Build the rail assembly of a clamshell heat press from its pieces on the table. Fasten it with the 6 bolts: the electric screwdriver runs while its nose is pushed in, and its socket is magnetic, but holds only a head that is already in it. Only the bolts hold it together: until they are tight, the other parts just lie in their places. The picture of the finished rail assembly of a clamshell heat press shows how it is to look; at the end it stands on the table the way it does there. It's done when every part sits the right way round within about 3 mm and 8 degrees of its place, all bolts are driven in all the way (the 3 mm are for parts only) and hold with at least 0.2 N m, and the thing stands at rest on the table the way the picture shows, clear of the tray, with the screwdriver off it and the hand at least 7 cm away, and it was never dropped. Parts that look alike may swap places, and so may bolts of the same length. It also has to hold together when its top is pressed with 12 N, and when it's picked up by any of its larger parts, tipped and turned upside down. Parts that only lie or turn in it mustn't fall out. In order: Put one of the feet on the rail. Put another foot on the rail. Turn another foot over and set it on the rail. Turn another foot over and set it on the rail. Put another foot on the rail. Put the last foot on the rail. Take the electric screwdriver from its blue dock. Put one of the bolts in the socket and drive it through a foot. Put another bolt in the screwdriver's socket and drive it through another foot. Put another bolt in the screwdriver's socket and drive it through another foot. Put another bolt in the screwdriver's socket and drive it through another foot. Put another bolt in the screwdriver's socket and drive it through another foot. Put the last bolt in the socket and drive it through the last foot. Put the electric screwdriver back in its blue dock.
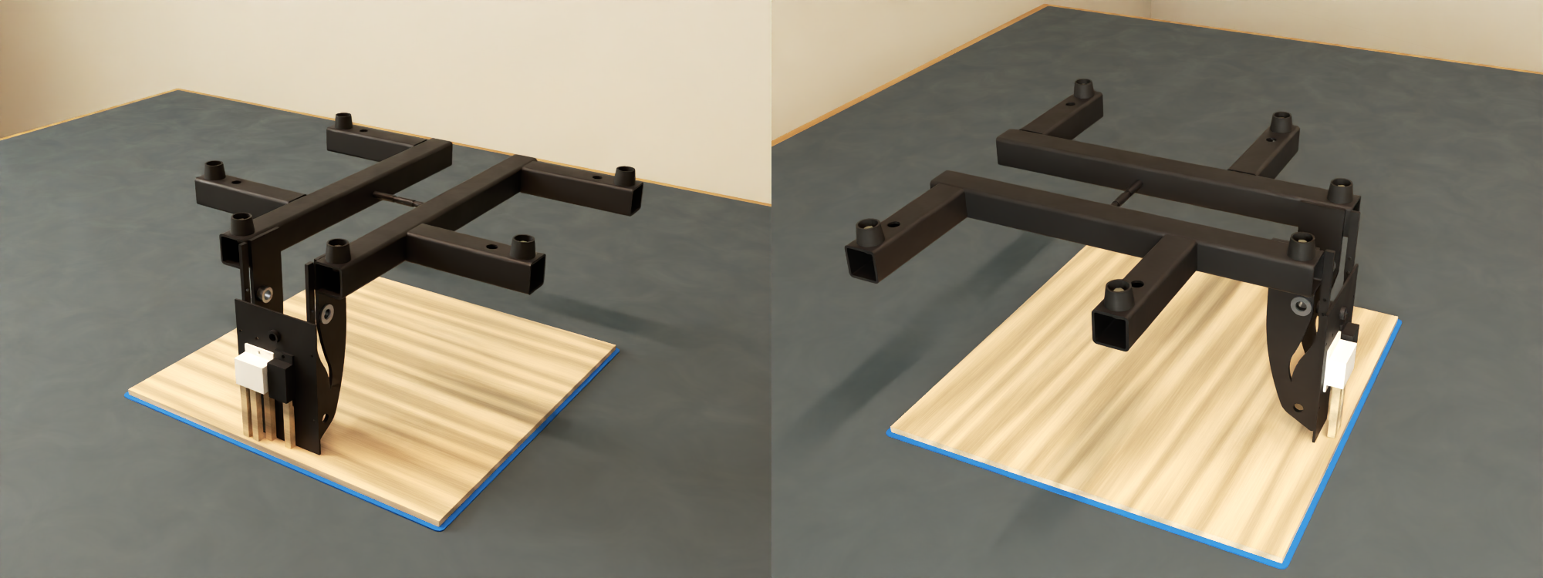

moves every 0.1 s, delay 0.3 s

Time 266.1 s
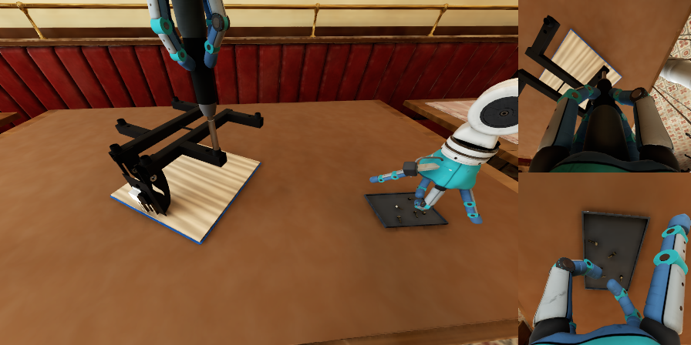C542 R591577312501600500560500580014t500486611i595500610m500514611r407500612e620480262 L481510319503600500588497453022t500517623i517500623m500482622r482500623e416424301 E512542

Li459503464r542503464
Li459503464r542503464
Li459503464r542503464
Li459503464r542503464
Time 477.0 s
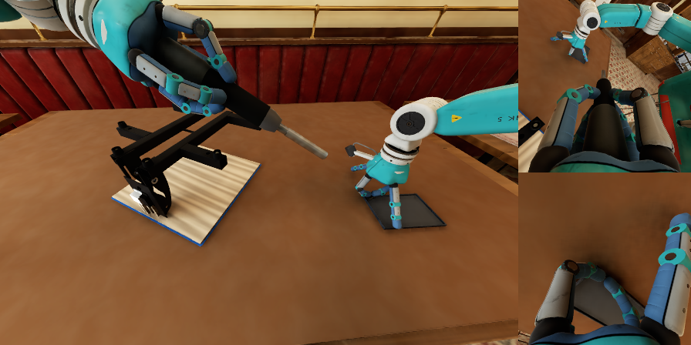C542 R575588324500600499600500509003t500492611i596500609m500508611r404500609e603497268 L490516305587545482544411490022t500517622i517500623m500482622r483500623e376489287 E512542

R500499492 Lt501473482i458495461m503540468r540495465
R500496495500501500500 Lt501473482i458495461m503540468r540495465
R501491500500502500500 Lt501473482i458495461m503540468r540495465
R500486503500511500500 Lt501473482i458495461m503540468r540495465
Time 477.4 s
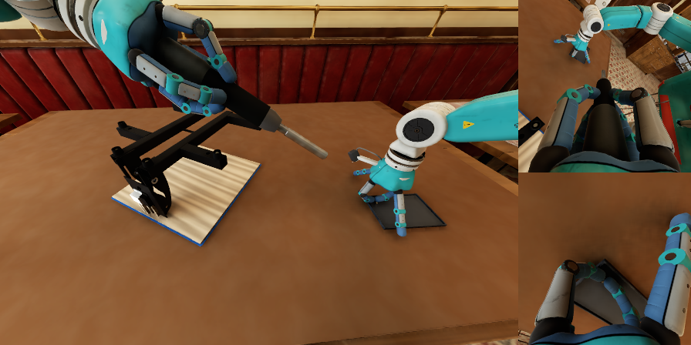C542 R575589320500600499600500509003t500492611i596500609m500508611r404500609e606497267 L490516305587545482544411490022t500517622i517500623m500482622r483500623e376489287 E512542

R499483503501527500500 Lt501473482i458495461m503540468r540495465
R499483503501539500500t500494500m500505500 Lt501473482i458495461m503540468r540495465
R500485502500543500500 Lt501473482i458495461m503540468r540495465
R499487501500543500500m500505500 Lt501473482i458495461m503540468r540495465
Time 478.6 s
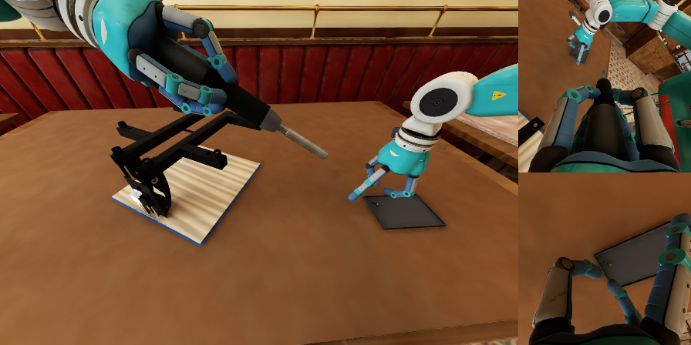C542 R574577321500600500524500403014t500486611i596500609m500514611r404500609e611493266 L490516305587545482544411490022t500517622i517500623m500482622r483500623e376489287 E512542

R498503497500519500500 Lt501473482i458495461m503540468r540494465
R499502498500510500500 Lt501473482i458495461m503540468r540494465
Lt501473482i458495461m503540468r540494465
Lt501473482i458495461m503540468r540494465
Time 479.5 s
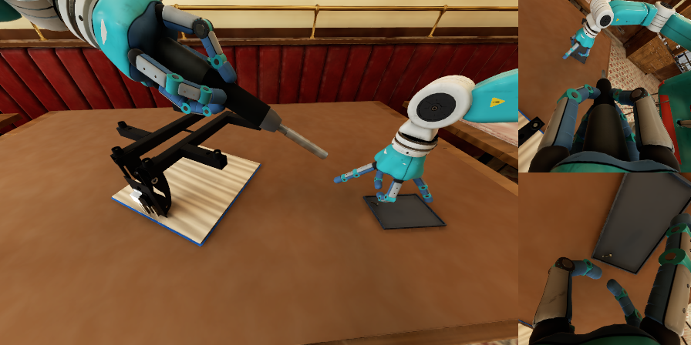C542 R572578319500600500469500405014t500486611i596500609m500514611r404500609e611495265 L490516305587545482544411490022t500517622i517500623m500482622r483500623e376489287 E512542

Lt501473482i458495460m503540467r540494465
Lt501473482i458495461m503540468r540494465
Lt501473482i458495461m503540468r540494465
Lt501473482i458495461m503540468r540494465
Lt501473482i458495461m503540468r540494465
Lt501473482i458495461m503540468r540494465
Lt501473482i458495461m503540468r540494465
Lt501474482i458495461m503540468r540494465
Lt501474482i458495461m503540468r540494465
Lt501474482i458495460m503540467r540494465
Lt501474482i458495461m503540467r540494465
Lt501474482i458495461m503540467r540494465
Lt501474482i458495461m503540468r540494465
Lt501474482i458495461m503540468r540494465
Lt501474482i458495461m503540467r540494465
Lt501474482i458495461m503540467r540494465
Lt501474482i458495461m503540467r540494465
Lt501474482i458495461m503540468r540494465
Lt501474483i458495461m503540468r540494466
Lt501474482i458495461m503540467r540494465
Lt501474482i458495461m503540467r540494465
Lt501474482i458495461m503540467r540494465
Lt501474483i458495461m503540468r540494466
Lt501474483i458495461m503540468r540494466
Lt501474482i458495461m503540467r540494465
Lt501474482i458495461m503540467r540494465
Lt501474482i458495461m503540467r540494465
Lt501474483i458495461m503540468r540494466
Lt501474483i458495461m503540468r540494466
Lt501474482i458495461m503540467r540494465
Lt501474482i458495461m503540467r540494465
Lt501474482i458495461m503540467r540494465
Lt501474483i458495461m503540468r540494466
R499498500500498500500t500505500m500495500 Lt501474483i458495461m503540468r540494466
R496498500500491500500 Lt501474482i458495461m503540467r540494465
R494501500500484500500m500495500 Lt501474482i458495461m503540467r540494465
R497510499500477500500t500501499m500497498 Lt501474482i458495461m503540467r540494465
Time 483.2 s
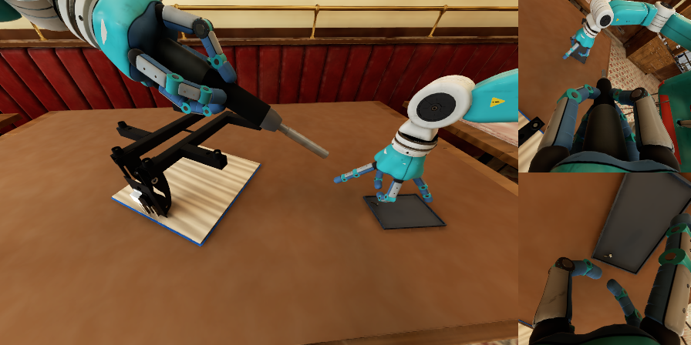C542 R572578319500600500469500405014t500486611i596500609m500514611r404500609e610495265 L490516305587545482544411490022t500517622i517500623m500482622r483500623e376489287 E512542

R501516499500476500500t500504497i497500503m500493495r502500501 Lt501474482i458495461m503540467r540494465
R502514498500484500500t500507495i495500504m500489492r505500504 Lt501474483i458495461m503540468r540494466
R500508499501493500500i495500504r507500506 Lt501474483i458495461m503540468r540494466
R500505499501497500500t500498503i501500499m500504504r499500499 Lt501474482i458495461m503540467r540494465
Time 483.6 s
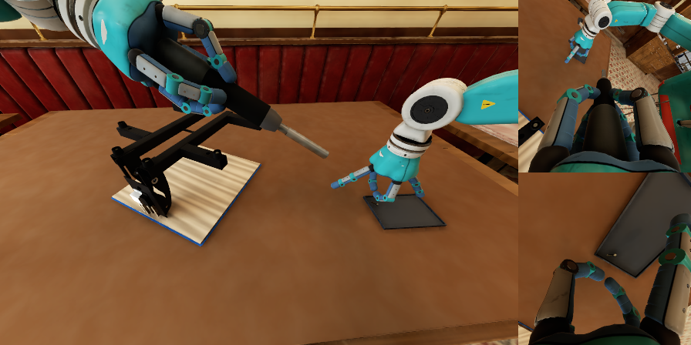C542 R571581319500600500496500400004t500491610i596500609m500509610r404500609e608497266 L490516305587545482544411490022t500517622i517500623m500482622r483500623e376489287 E512542

R501505498i504500496m500504504 Lt501474483i458495461m503540467r540494466
R501506499500500500500 Lt501474482i458495461m503540467r540494465
R502506499 Lt501474482i458495461m503540467r540494465
R505504500r496500497 Lt501474482i458495461m503540467r540494465
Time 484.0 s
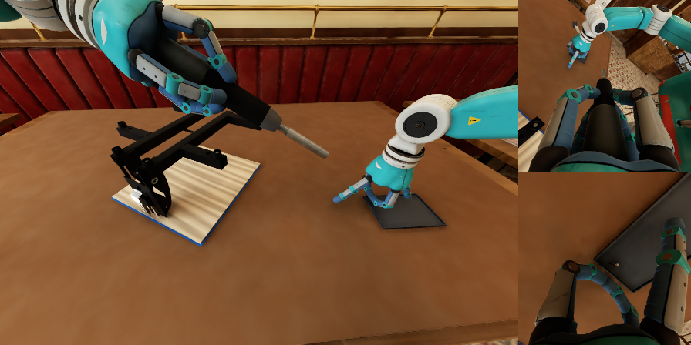C542 R571586319500600500507500400000t500493610i593500611m500505609r410500614e607499265 L490516305587545482544411490022t500517622i517500623m500482622r483500623e376489287 E512542

R508502500i501500500 Lt501474482i458495461m503540467r540494465
R509500500 Lt501474482i458495461m503540467r540494465
R509499500r497500497 Lt501474482i458495461m503540467r540494465
R507499499 Lt501474482i458495461m503540467r540494465
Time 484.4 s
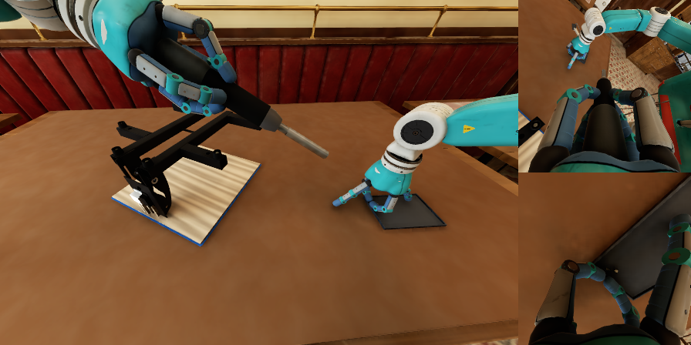C542 R573589319500600500507500400002t500492611i596500608m500508611r408500612e606500265 L490516305587545482544411490022t500517622i517500623m500482622r483500623e376489287 E512542

R504497499r498500498 Lt501474482i458495461m503540467r540494465
R501492499 Lt501474482i458495461m503540467r540494465
R497486499500504500500t500495500m500506500 Lt501474482i458495461m503540467r540494465
R494478498500512500500e507486502 Lt501474482i458495461m503540467r540494465
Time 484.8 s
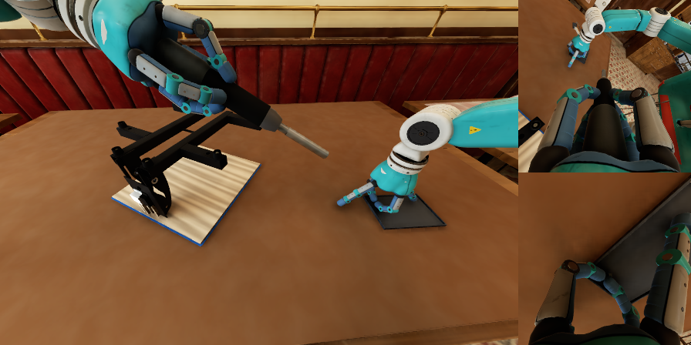C542 R576589319500600500507500400003t500492611i596500608m500508611r405500610e608500264 L490516305587545482544411490022t500517622i517500623m500482622r483500623e376489287 E512542

R494473498500519500500 Lt501474482i458495461m503540467r540494465
R498474500500522500500t500498500 Lt501474482i458495461m503540467r540494465
R501482502500520500500 Lt501474483i458495461m503540467r540494466
R502493503500513500500 Lt501474483i458495461m503540467r540494466
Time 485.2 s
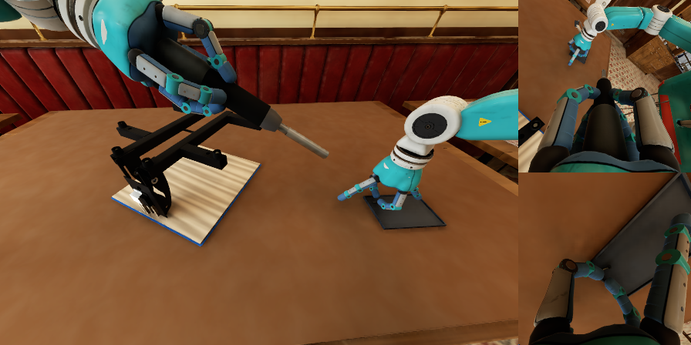C542 R575583319500600500495500400011t500488611i596500609m500512611r404500609e611495265 L490516305587545482544411490022t500517622i517500623m500482622r483500623e376489287 E512542

R501500502500506500500 Lt501474483i458495461m503540467r540494466
R500501500 Lt501474483i458495461m503540467r540494466
Lt501474483i458495461m503540467r540494466
R501499499500500500500 Lt501474483i458495461m503540467r540494466
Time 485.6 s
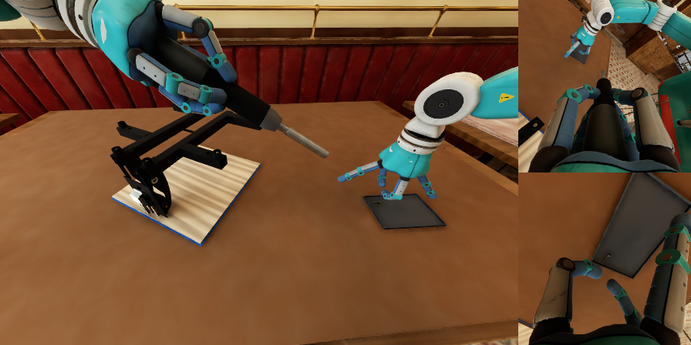C542 R575577320500600500471500404014t500486611i596500609m500514611r404500609e611493265 L490516305587545482544411490022t500517622i517500623m500482622r483500623e376489287 E512542

Lt501474483i458495461m503540467r540494466
R500498499 Lt501474483i458495461m503540467r540494466
Lt501474483i458495461m503540467r540494466
Lt501474483i458495461m503540467r540494466
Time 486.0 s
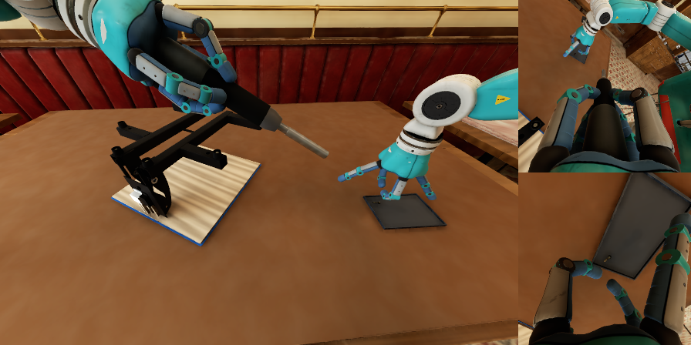C542 R575578320500600500470500405014t500486611i596500609m500514611r404500609e611494265 L490516305587545482544411490022t500517622i517500623m500482622r483500623e376489287 E512542

Lt501474483i458495461m503540467r540494466
Lt501474483i458495461m503540467r540494466
Lt501474483i458495461m503540467r540494466
Lt501474483i458495461m503540467r540494466
Lt501474483i458495461m503540467r540494466
Lt501474483i458495461m503540467r540494466
Lt501474483i458495461m503540467r540494466
Lt501474483i458495461m503540467r540494466
Lt501474483i458495461m503540467r540494466
Lt501474483i458495461m503540467r540494466
Lt501474483i458495461m503540467r540494466
Lt501474483i458495461m503540467r540494466
Lt501474483i458495461m503540467r540494466
Lt501474483i458495461m503540467r540494466
Lt501474483i458495461m503540467r540494466
Lt501474483i458495461m503540467r540494466
Lt501474483i458495461m503540467r540494466
Lt501474483i458495461m503540467r540494466
Lt501474483i458495461m503540467r540494466
Lt501474483i458495461m503540467r540494466
R500499499t500501500 Lt501474483i458495461m503540467r540494466
R500504499500498500500t500503498m500496497r501500501 Lt501474483i458495461m503540467r540494466
R500511499500496500500t500506496i497500502m500491494r504500504 Lt501474483i458495461m503540467r540494466
R500517498500495500500t500508495i494500505m500488492r505500504 Lt501474483i458495461m503540467r540494466
R501520498500494500500m500490494r505500504 Lt501474483i458495461m503540467r540494466
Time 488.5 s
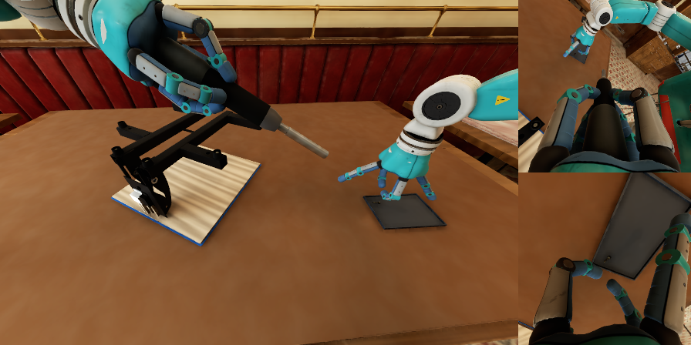C542 R575579320500600500471500404012t500487611i596500609m500513611r404500609e611494265 L490516305587545482544411490022t500517622i517500623m500482622r483500623e376489287 E512542

R501518498i495500504m500494497r505500504 Lt501474483i458495461m503540467r540494466
R500513499t500495504i504500496m500507506r495500496 Lt501474483i458495461m503540467r540494466
R500507499 Lt501474483i458495461m503540467r540494466
R500503499i506500495 Lt501474483i458495461m503540467r540494466
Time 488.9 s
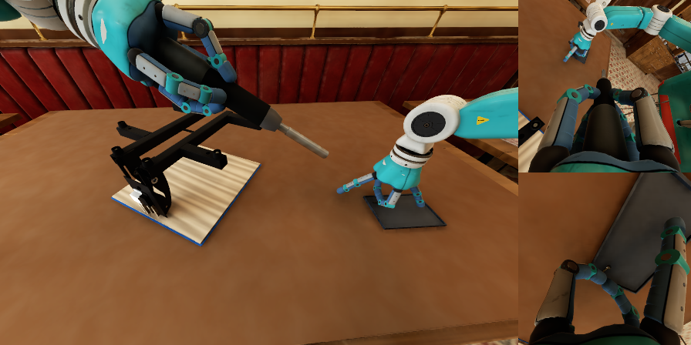C542 R576588320500600500478500402000t500493607i591500613m500504606r410500613e608499265 L490516305587546482545411490022t500517622i517500623m500482622r483500623e376489287 E512542

Lt501474483i458495461m503540467r540494466
Lt501474483i458495461m503540467r540494466
Rt500502502m500496500 Lt501474483i458495461m503540467r540494466
Rt500503502 Lt501474483i458495461m503540467r540494466
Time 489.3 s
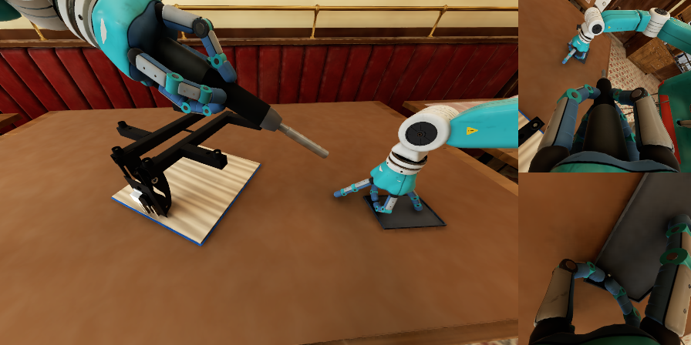C542 R576590320500600500478500402006t500491609i596500608m500511611r404500609e607500265 L490516305587545482544411490022t500517622i517500623m500482622r482500623e376489287 E512542

Lt501474483i458495461m503540467r540494466
Rt500504501m500495500 Lt501474483i458495461m503540467r540494466
Rt500502501m500497500 Lt501474483i458495461m503540467r540494466
Rt500502498i498500501m500496497r501500500 Lt501474483i458495461m503540467r540494466
Ri496500504m500495496r502500502 Lt501474483i458495461m503540467r540494466
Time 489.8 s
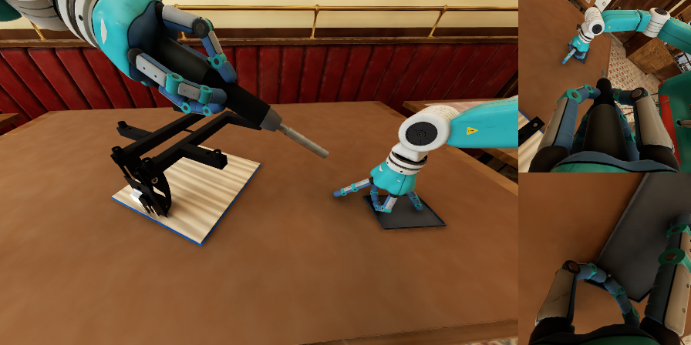C542 R576590320500600500478500402000t500494610i596500608m500507611r404500609e607500265 L490516305587545482544411490022t500517622i517500623m500482622r483500623e376489287 E512542

Ri495500504r503500502 Lt501474483i458495461m503540466r540494465
Rm500496497r505500504 Lt501474483i458495461m503540466r540494465
Ri495500503 Lt501474483i458494461m503540467r540494466
Rt500503498i495500504m500495496r505500504 Lt501474483i458494461m503540467r540494466
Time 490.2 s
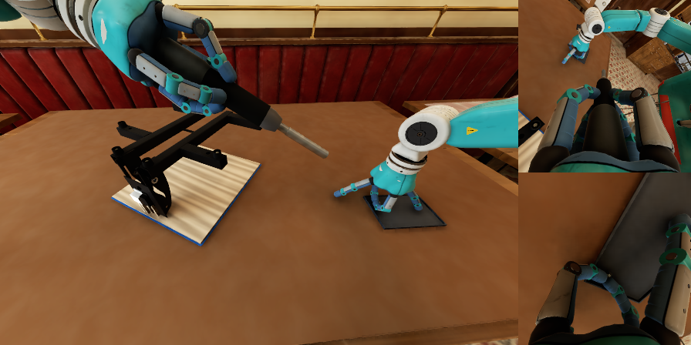C542 R576590320500600500478500402000t500495610i594500610m500506610r405500610e607500265 L490516305587545482544411490022t500517622i517500623m500482622r483500623e376489287 E512542

Rt500504498m500494496r505500504 Lt501474483i458494461m503540467r540494466
Rm500493495r505500503 Lt501474483i458494461m503540466r540494465
Rt500505497i495500504 Lt501474483i458494461m503540466r540494465
Rt500505496m500491493r504500503 Lt501474483i458494461m503540467r540494466
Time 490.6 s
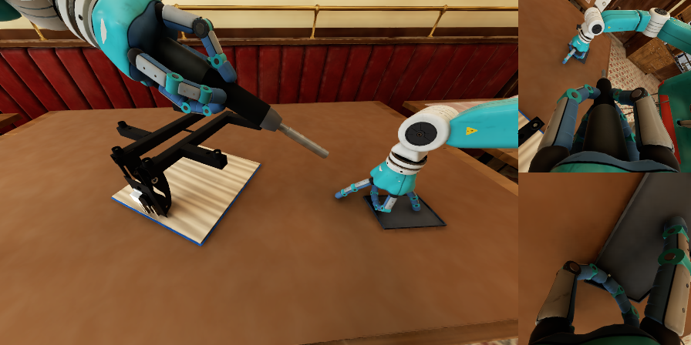C542 R576590320500600500478500402000t500495610i592500612m500506610r410500614e607500265 L490516305587545482544411490022t500517622i517500623m500482622r483500623e376489287 E512542

Rt500506496i495500504m500490493r506500504 Lt501474483i458494461m503540467r540494466
Rt500506495m500489492 Lt501474483i458494461m503540467r540494466
Rt500507495m500488491 Lt501474483i458494461m503540466r540494465
Ri494500504m500488490 Lt501474483i458494461m503540466r540494465
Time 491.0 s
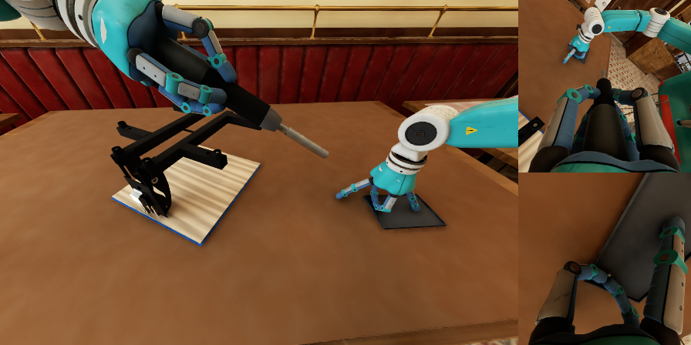C542 R576590320500600500478500402000t500495610i592500613m500506611r412500615e607500265 L490516305587545482544411490022t500517622i517500623m500482622r483500623e376489287 E512542

Ri494500504r506500504 Lt501474483i458494461m503540466r540494465
Lt501474483i458494461m503540467r540494466
Lt501474483i458494461m503540467r540494466
Lt501474483i458494461m503540466r540494465
